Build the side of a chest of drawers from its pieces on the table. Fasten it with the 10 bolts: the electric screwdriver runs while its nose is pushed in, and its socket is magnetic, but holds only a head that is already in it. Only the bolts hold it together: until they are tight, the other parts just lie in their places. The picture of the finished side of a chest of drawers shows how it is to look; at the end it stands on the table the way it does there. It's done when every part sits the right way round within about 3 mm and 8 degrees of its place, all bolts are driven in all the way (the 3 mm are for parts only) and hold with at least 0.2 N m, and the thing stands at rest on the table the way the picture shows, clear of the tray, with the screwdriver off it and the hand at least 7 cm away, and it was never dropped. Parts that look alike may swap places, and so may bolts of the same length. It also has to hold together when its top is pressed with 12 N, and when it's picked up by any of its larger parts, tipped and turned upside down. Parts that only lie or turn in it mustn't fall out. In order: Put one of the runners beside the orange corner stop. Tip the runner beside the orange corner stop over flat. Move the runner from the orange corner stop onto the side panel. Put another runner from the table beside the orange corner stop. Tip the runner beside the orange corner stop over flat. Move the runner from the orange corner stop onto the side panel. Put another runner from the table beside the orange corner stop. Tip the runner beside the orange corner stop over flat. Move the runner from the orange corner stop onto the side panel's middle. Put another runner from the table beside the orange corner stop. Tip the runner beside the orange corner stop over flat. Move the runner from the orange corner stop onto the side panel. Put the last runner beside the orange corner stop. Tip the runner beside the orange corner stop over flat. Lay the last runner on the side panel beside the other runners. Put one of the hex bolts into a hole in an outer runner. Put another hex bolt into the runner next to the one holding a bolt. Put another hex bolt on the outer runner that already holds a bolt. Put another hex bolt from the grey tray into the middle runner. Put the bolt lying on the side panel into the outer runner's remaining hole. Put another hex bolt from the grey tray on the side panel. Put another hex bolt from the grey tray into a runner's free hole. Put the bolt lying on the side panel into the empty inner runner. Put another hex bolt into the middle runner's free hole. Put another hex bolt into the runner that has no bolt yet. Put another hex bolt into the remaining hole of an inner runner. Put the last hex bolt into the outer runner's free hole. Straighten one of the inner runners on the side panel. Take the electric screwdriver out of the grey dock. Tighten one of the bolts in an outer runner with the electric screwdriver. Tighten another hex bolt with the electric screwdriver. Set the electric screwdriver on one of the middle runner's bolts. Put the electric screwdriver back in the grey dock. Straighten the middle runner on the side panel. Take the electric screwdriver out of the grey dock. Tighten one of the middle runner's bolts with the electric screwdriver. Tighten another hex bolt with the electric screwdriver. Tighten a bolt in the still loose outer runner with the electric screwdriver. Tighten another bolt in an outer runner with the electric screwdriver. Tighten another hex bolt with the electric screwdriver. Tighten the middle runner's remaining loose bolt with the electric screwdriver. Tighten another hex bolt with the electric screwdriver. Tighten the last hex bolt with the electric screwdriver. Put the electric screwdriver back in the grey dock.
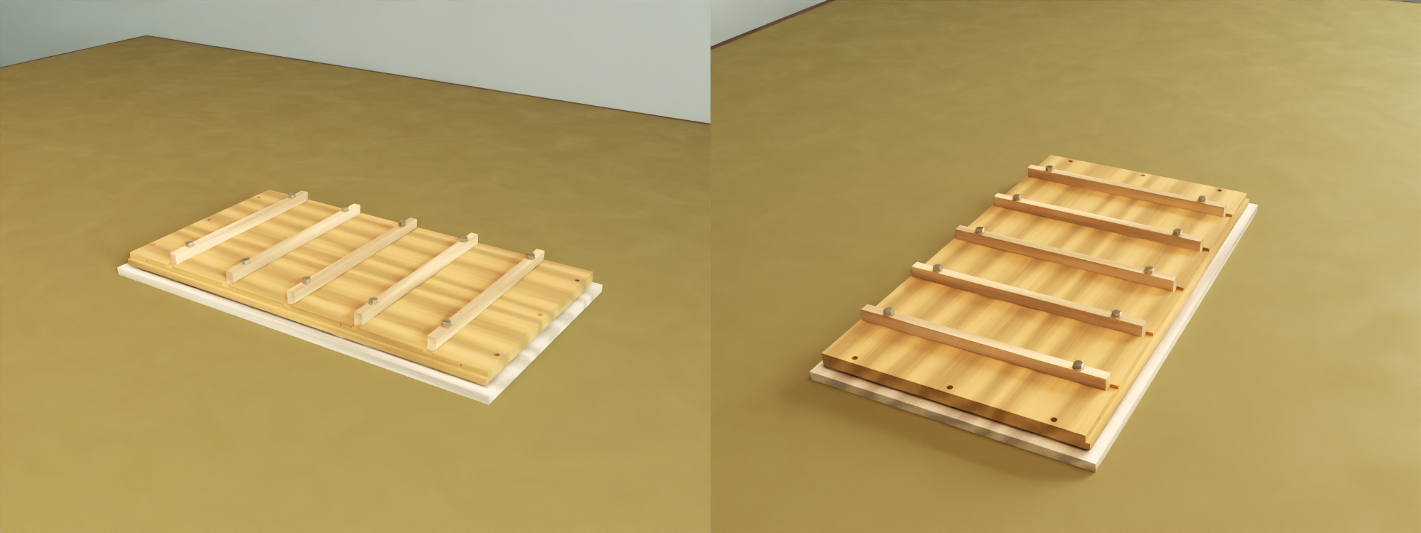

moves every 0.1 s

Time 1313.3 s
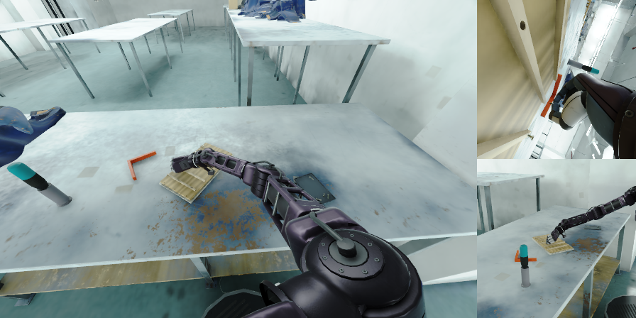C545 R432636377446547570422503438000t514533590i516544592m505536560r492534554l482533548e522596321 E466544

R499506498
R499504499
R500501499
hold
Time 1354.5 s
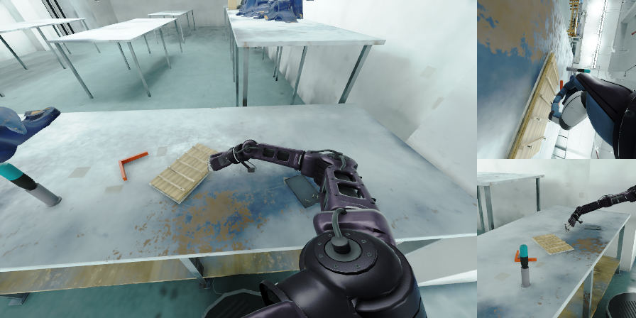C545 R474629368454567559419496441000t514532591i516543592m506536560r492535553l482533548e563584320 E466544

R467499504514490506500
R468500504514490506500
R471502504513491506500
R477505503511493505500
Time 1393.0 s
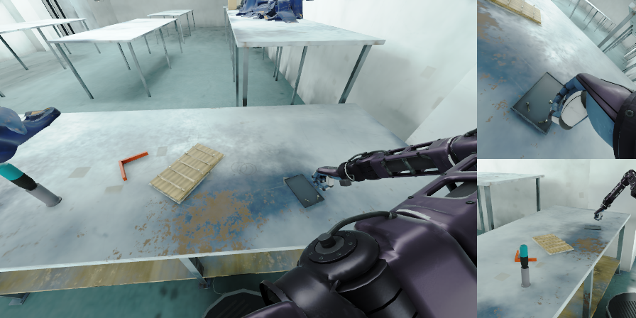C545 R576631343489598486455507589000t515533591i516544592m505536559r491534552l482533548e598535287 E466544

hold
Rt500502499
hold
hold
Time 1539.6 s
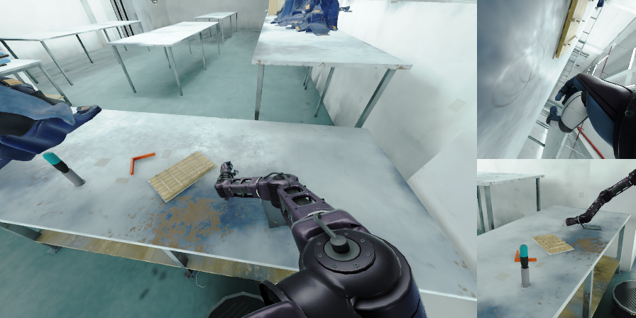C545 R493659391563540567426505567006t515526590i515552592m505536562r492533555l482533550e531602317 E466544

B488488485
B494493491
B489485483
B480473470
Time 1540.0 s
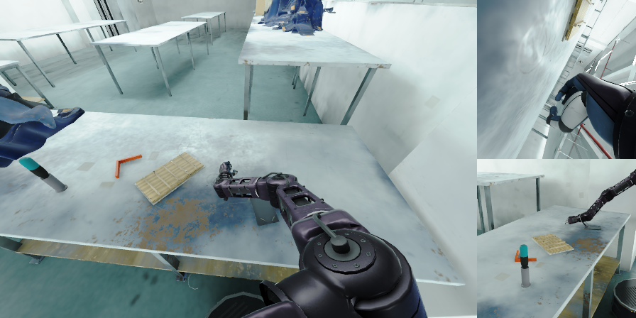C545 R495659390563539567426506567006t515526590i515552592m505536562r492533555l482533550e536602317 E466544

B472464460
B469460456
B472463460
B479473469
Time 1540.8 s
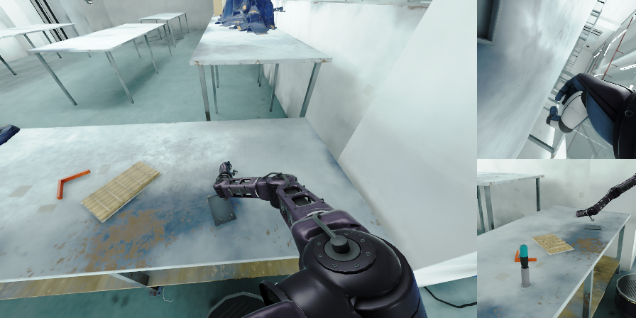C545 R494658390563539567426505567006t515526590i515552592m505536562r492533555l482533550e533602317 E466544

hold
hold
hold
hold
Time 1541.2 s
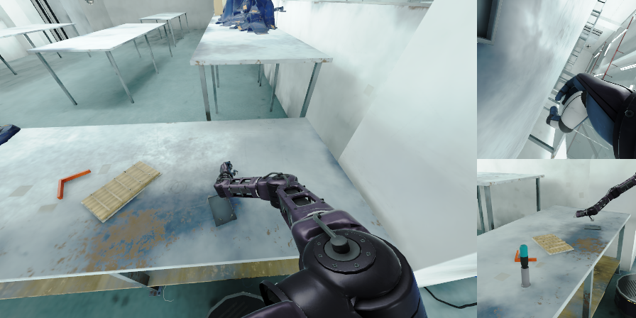C545 R494659391563539567426505567006t515526590i515552592m505536562r492533555l482533550e533602317 E466544

hold
hold
hold
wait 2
R500499497499500501500t500502500i500498500
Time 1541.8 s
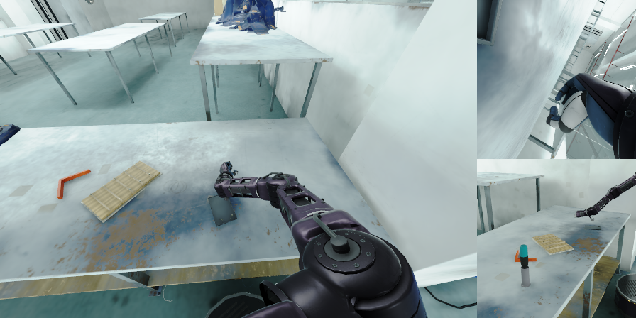C545 R494659391563539567426505567006t515526590i515552592m505536562r492533555l482533550e533602317 E466544

R501499493496500502500t500507498i501493497m500500499r500500499l500500499
R501498488493499504500t501514494i502488493m500500497r500500498l500500498
R501498484490499506500t502516492i503486492r500500497l501500498
R501498481487499508500t500496502i499505503m500500502r500500501l500500501
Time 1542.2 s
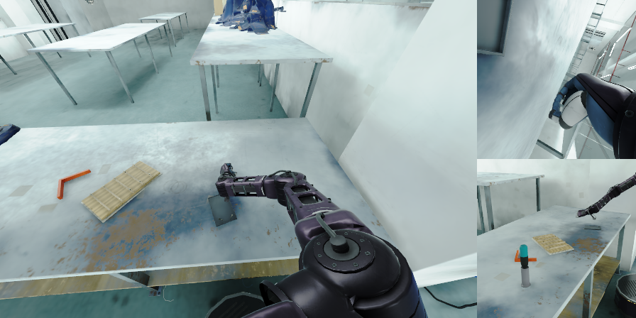C545 R494659386560549563425507566000t515535587i516544588m505536560r492534553l482533548e539600318 E466544

R501498478485499509500m500500502
R501498476485499509500
R501499475484499509500m500501501
R500499476484499509500
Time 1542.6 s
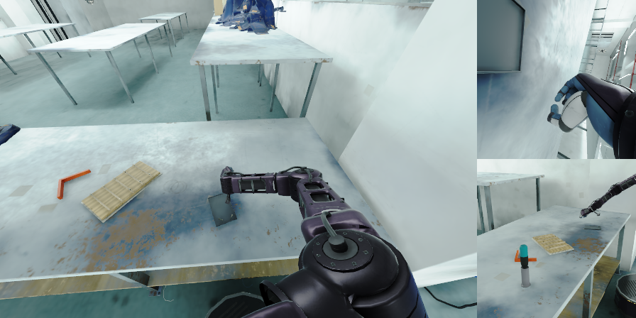C545 R495659375550571550422512562002t515529590i515550591m505537562r492534555l482533550e548597319 E466544

R501499477484499509500
R502498477483499510500
R503498476483499510500
R502499475484499509500
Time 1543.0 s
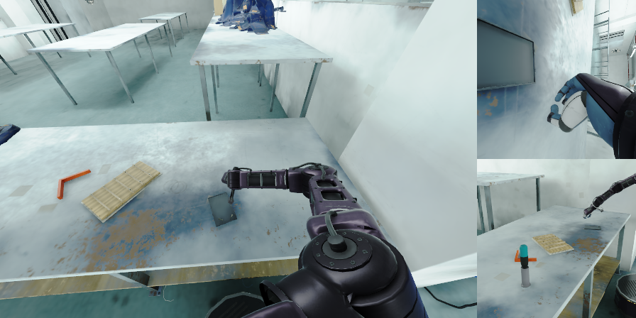C545 R495659365539587532419515557002t515529590i515550591m505537563r492534555l482533550e556593318 E466544

R502501475484499509500
R501501476483499509500
R501499476483499510500
R502498476484499510500
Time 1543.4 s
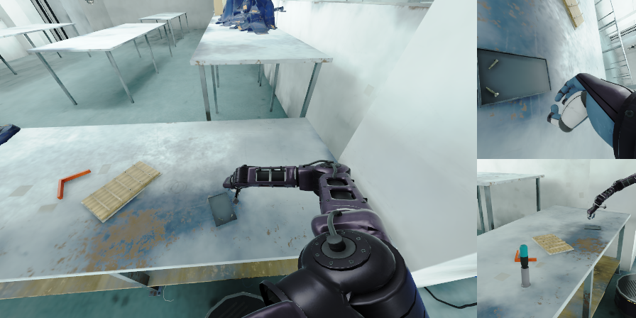C545 R495659354526596511416517552002t515529590i515550591m505537563r492534555l482533550e562590317 E466544

R503499476484499509500e514488499
R503500477483499509500
R502500478483499510500
R502502479485499509500
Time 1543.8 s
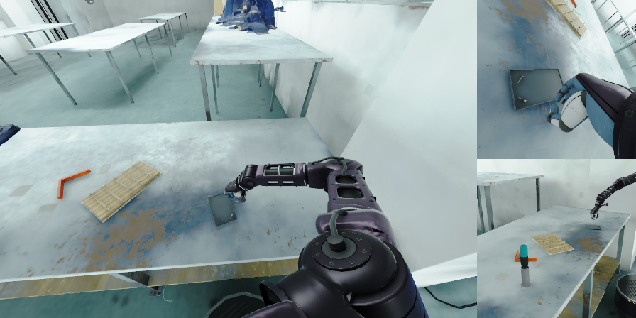C545 R496659344513598488413517546002t515529590i515550591m505537563r492534555l482533550e568586317 E466544

R502504481487499508500
R501507485489499506500
R500511489492500505500
R500514492495500503500
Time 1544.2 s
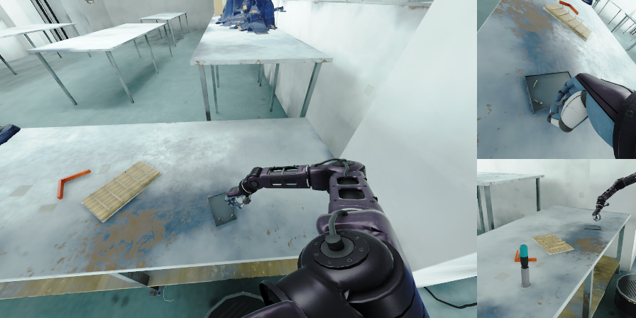C545 R496663339504597475411516544002t515529590i515550591m505537563r492534555l482533550e569586316 E466544

R500515495497500501500
R499515497
R499513499
R500508500
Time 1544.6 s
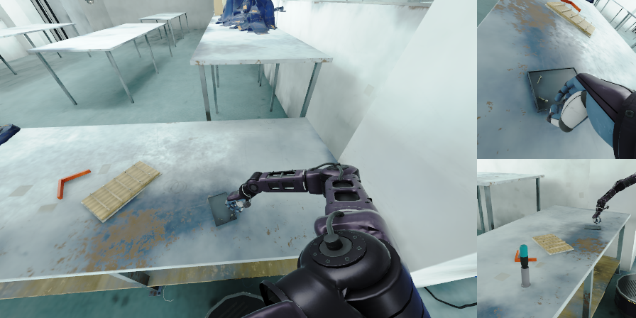C545 R496669338504596473411516543002t515529590i515550591m505537563r492534555l482533550e567589315 E466544

R500503500
R500501499
hold
hold
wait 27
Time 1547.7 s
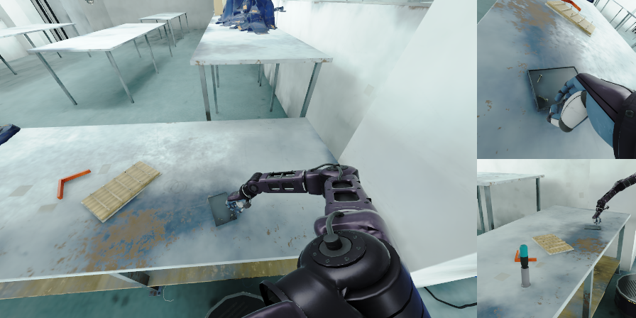C545 R497669338504596473411516543002t515529590i515550591m505537563r492534555l482533550e567590315 E466544

R499500499500499500500t500499500i500501500
R497501497500496500500
R494502495500493500500
R492504492500490500500
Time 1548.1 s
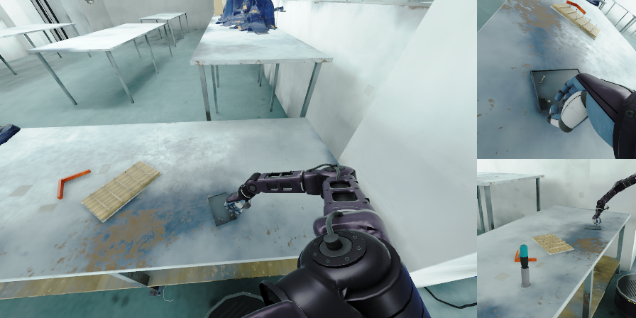C545 R495670337506596473408516537003t515528590i515551591m505537563r492534555l482533550e566590315 E466544

R492506491500489500500
R493506492500490500500
R494505494500492500500
R497506496500495500500
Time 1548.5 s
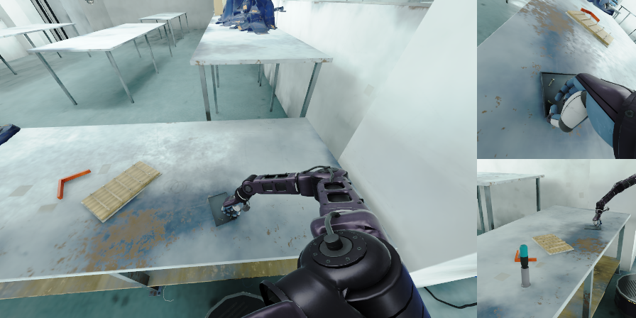C545 R493673334509596474404516524003t515528590i515551591m505537563r492534555l482533550e563593316 E466544

R498506497500497500500
R499504499
hold
R499501499
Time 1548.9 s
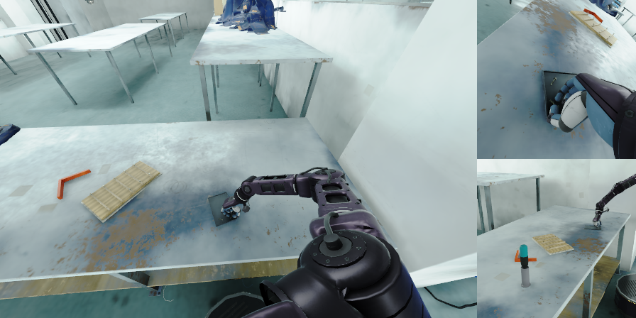C545 R493674334510596474404516522003t515528590i515551591m505537563r492534555l482533550e561594315 E466544

hold
R500500499
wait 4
Rt500505501i500496501
hold
Rt500504500i501495500
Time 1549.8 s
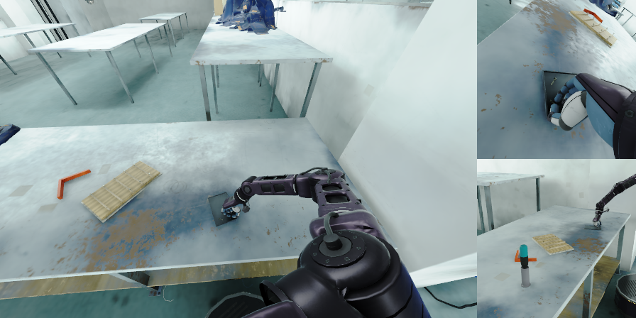C545 R493675334510596474404516523000t515531591i515548592m505537563r492534555l482533550e561594315 E466544

R499501499t500504500i501495500
Ri501495500
Rt500503500
Rt500501499i500499499m500500499
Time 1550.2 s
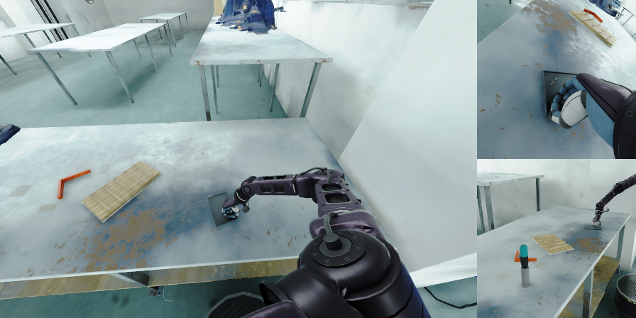C545 R492675334510596474404516523000t515534591i516544592m505537563r492534555l482533550e561594315 E466544

Rt500502498i500498498m500500497r500501498l500500498
Rr500500498
Rt500503498i500497498m500500497r500500498
Ri500497499r500500498l500501498
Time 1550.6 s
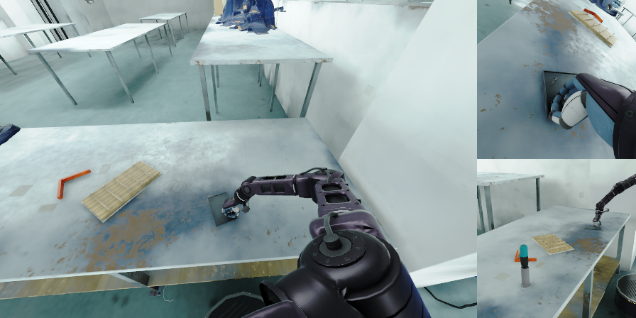C545 R492675334510596474404516523000t515533590i516544592m506537560r492534553l482533548e561594315 E466544

R500501499m500500498
hold
Rr500501499
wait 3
Re503514488
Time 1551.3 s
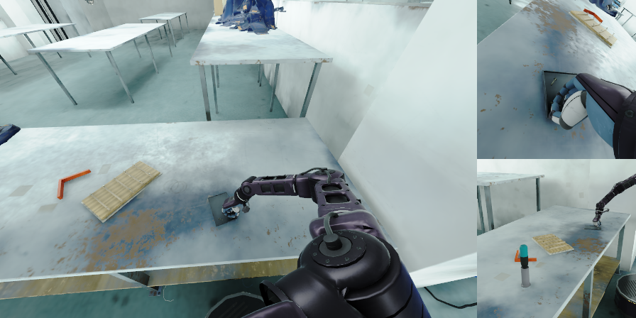C545 R492675334510596474404516523000t514533590i516544592m506537558r492535551l482534546e561594315 E466544

R500499499t501503499
R501496499
R501490500t500502499
R500483500
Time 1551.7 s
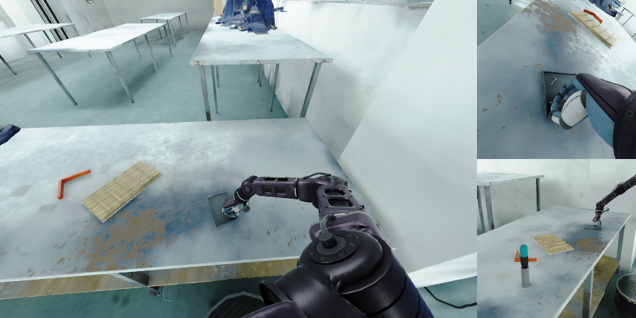C545 R493673334510596474404516523000t515533591i516544592m506537558r492535551l482534546e563597313 E466544

R499477500r500500501
R498473499m500500501
R498473499
R499477499l500499501
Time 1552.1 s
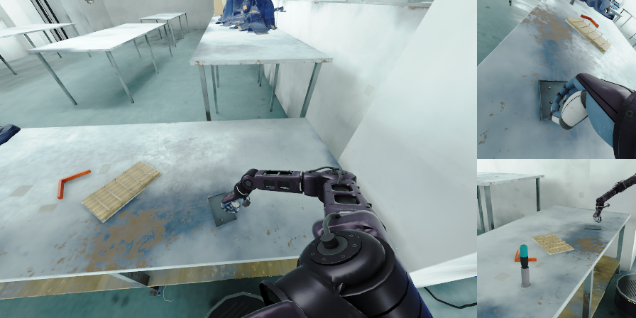C545 R493664334510596474404516523000t515533591i516544592m506537558r492535552l482534546e566592314 E466544

R499483499
R499491499r500499500
hold
hold
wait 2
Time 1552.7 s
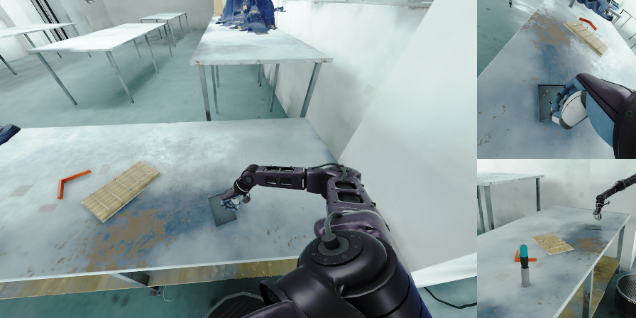C545 R492659334510596474404516523000t514533591i516544592m506537559r492534552l482533547e567590314 E466544

hold
hold
hold
hold
hold
hold
hold
hold
hold
R500499499
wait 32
B502503500
B506510500
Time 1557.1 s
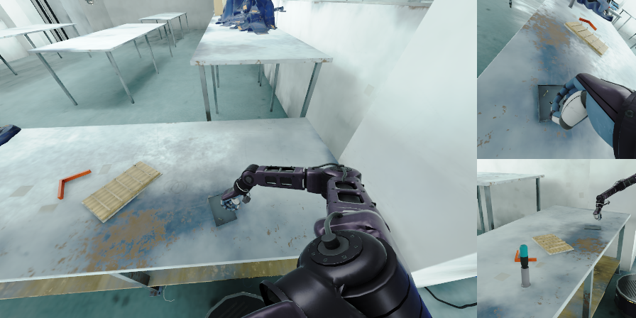C545 R492659334510596474404516523000t514533591i516544592m506537559r492534552l482533547e567590314 E466544

B511518499
B516526499
B520534499
B525542499
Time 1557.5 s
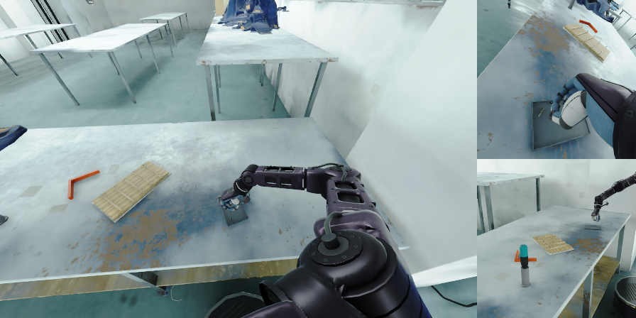C545 R492658333510596474404516523000t514533591i516544592m506537559r492534552l482533547e566590314 E466544

B528547499
R499500500 B531552499
B533555499
B534557499
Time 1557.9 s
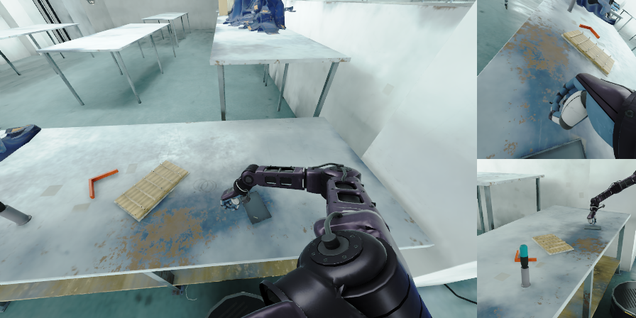C545 R492658334510596474404516523000t514533591i516544592m506537559r492534552l482533547e571590315 E466544

B535558499
B534557499
B533555499
B531551499
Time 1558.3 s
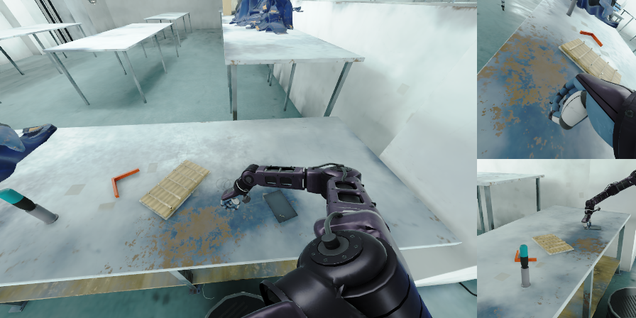C545 R493659334510596474404516523000t514533591i516544592m506537559r492534552l482533547e571590315 E466544

B529547499
B525542499
B521535499
B517528499
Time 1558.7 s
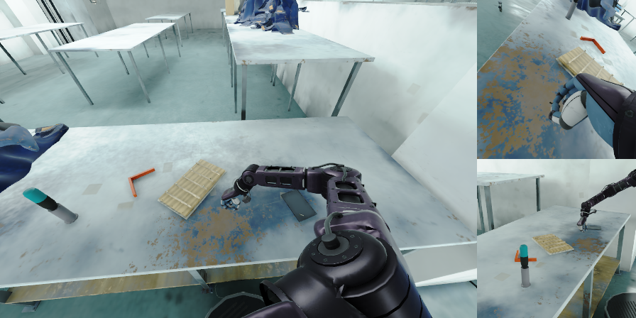C545 R493659334510596474404516523000t514533591i516544592m506537559r492534552l482533547e568590314 E466544

B512520499
B507511500
hold
hold
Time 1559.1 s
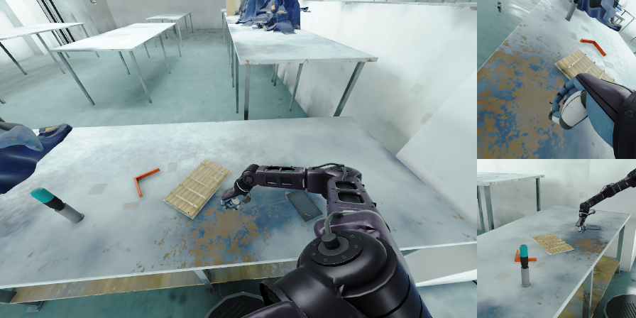C545 R493659334510596474404516523000t514533591i516544592m506537559r492534552l482533547e568590314 E466544

hold
hold
hold
hold
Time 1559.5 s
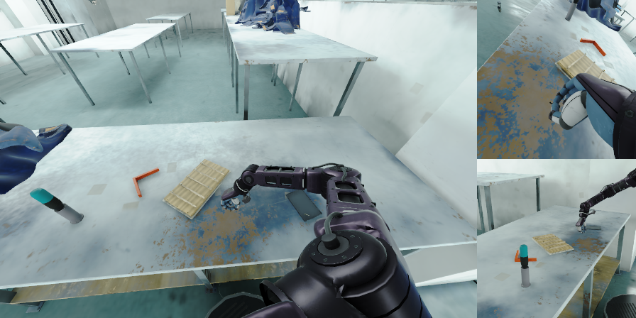C545 R493659334510596474404516523000t514533591i516544592m506537559r492534552l482533547e568590315 E466544

hold
hold
hold
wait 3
R497499501503500499500t500501500i500498499r500500501
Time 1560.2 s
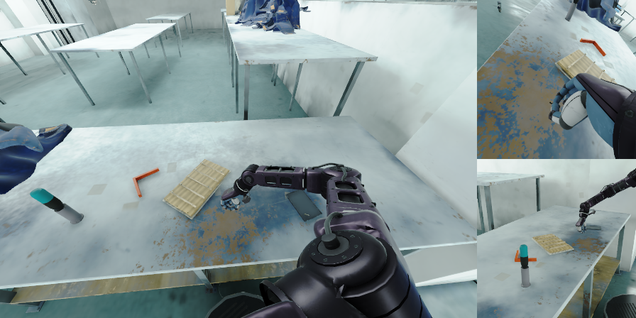C545 R492659334510596474404516523000t514533591i516544592m506537559r492534552l482533547e567590314 E466544

R493499503507500498500m500500501
R489499504511500497500
R486499505513499497500i500499499
R484498507515499496500l501500501
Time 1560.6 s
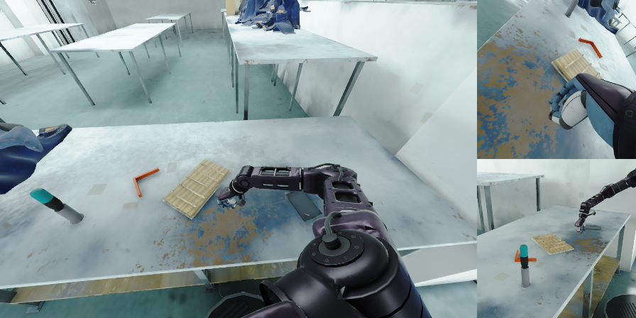C545 R489658336513598487404516524000t514533591i516544592m506537559r492534553l482533547e565591315 E466544

R482497509517500496500
R482497510518500496500m500500501r500500501
R482499510518500496500
R482499509518499496500
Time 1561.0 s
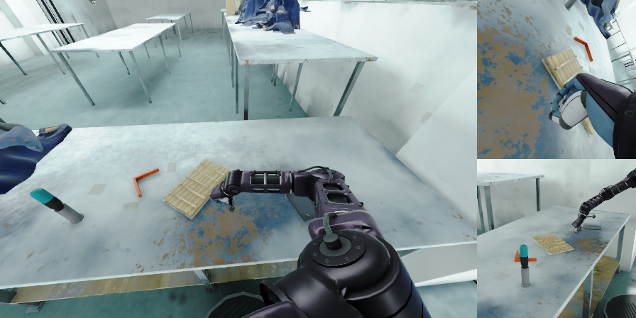C545 R482658341519597512405515528000t515533591i516544592m506537560r492534554l483533548e559595316 E466544

R482499509518499495500
R482499508519500495500
R482499508519500496500
R482500508518500496500
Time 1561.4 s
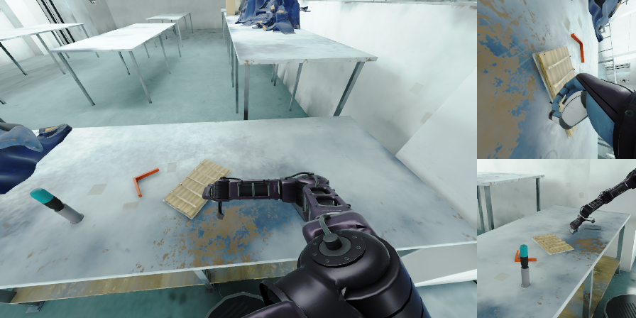C545 R475657346525590537406513531000t515533591i516544592m506537560r492534554l483533548e551601315 E466544

R483500508518500495500
R482500508518499495500
R482500508518499496500
R481500509519500496500
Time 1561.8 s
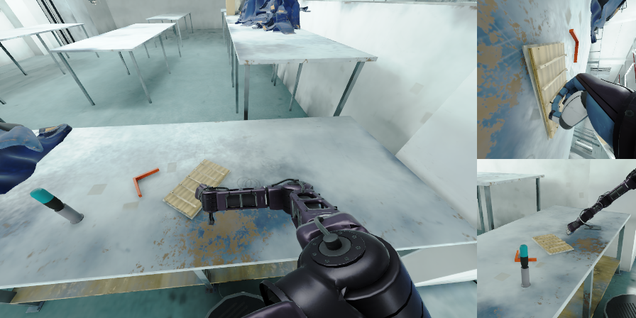C545 R467657351530576558407511534000t515533591i516544592m506537560r492534554l483533548e542606313 E466544

R482501509518500495500
R481501509518499495500
R482502508517499496500
R485503506515499497500
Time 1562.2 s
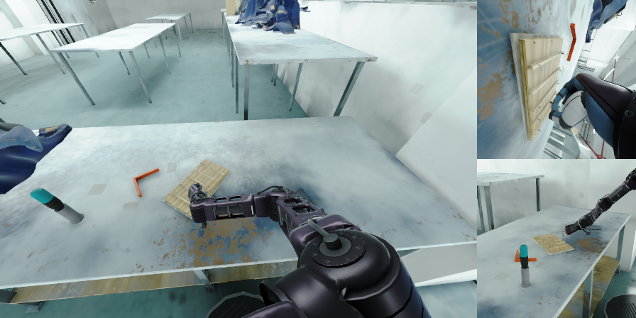C545 R461657355534559573407509536000t514533591i516544592m506537560r492534554l483533548e532610311 E466544

R488504505513500497500
R491504504510500498500
R494505502507500498500
R497503500
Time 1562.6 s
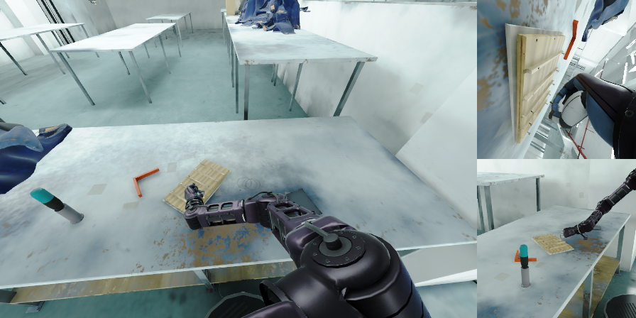C545 R456658358536543583407506537000t515533591i516544592m506537560r492534554l483533548e525612308 E466544

hold
R499500500t500501499
hold
hold
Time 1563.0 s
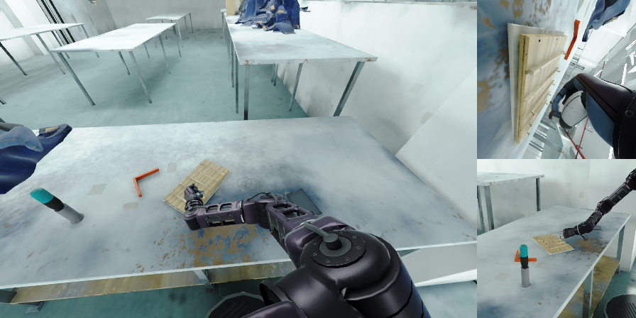C545 R456659358536543583407506537000t514533591i516544592m506537560r492534554l483533548e524613308 E466544

hold
hold
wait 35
R500503499
R501507500501500498500e497499501
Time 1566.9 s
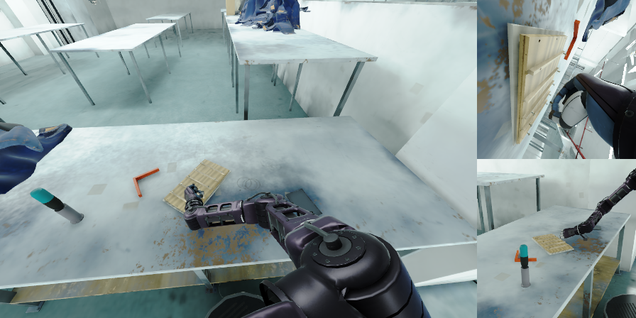C545 R456659358536543583407506537000t514533591i516544592m506537560r492534554l483533548e524613308 E466544

R500511500501500497500
R499512501501500497500
R499511500500500498500
R500509499500500498500
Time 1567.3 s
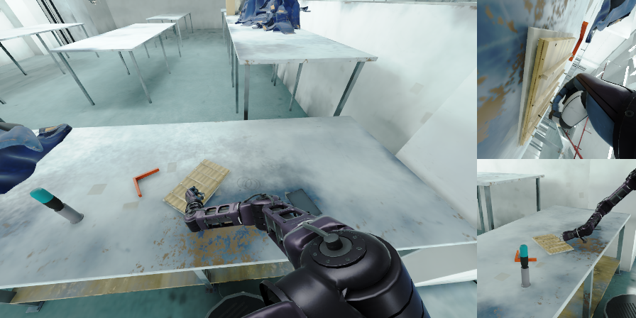C545 R456663358537541583408509537000t514533591i516544592m506537560r492534554l483533548e522613307 E466544

R501506499
R500504499
hold
hold
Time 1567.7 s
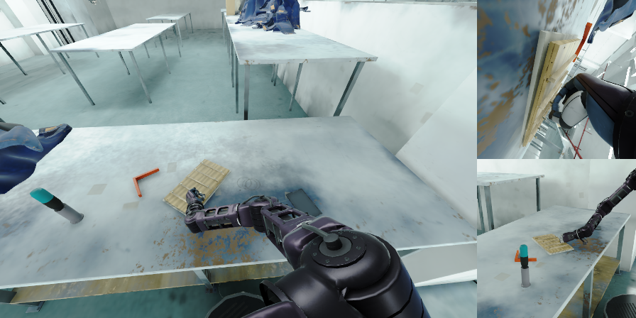C545 R456666358538540583408510537000t514533591i516544592m506537560r492534554l483533548e521614306 E466544

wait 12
R500500499
R500502498
R500502497
hold
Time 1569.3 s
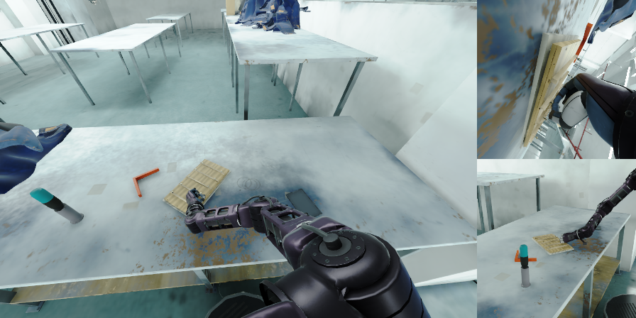C545 R456667358538540583408510537000t514533591i516544592m506537560r492534554l483533548e521614305 E466544

hold
R500500499
hold
hold
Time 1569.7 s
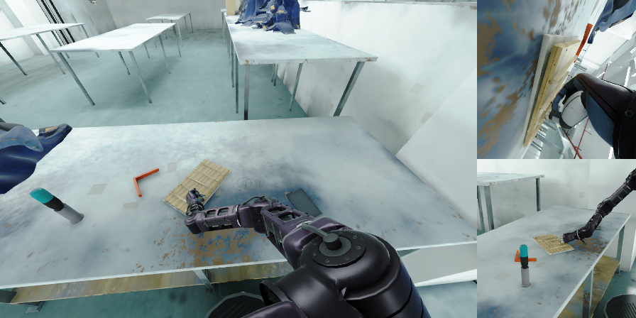C545 R456667358538540583408510537000t514533590i516544592m506537560r492534554l483533548e521614305 E466544

hold
hold
hold
hold
